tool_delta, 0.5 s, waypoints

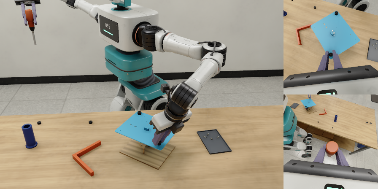R -609 369 1440, 19 77 -61, -95 0 -30, 37. L 61 605 732, -24 91 35, 83 0 56, 17. Base. Camera 1503, 0 50 87, 100 0 0

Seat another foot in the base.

R501500499500500500491 L499500503500500500483 B500500500
